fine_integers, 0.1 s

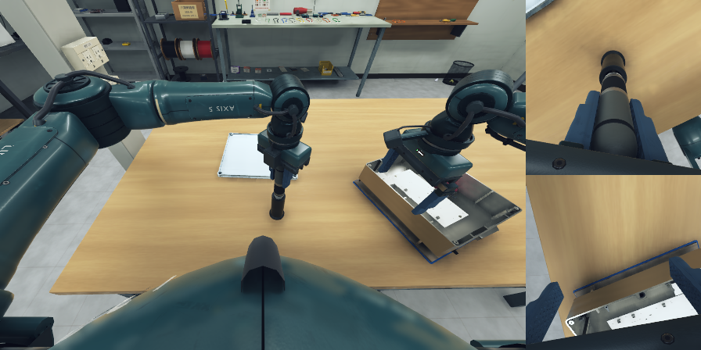R 375 -312 197, 0 0 -100, 98 18 0, 110. L 419 -43 174, 1 0 -100, -70 -71 0, 29. Base. Head 0 48. Camera 108 0 534, 67 0 -74, 0 -100 0
37536,-31193,19685,20055,24175,-35,11000,41949,-4301,17438,29063,-11876,118,2939,0,0,0,4,8386

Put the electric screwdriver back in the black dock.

37520,-31191,19692,20054,24175,-33,11000,41847,-4401,17138,29061,-11886,132,1563,0,-21,0,8,8385
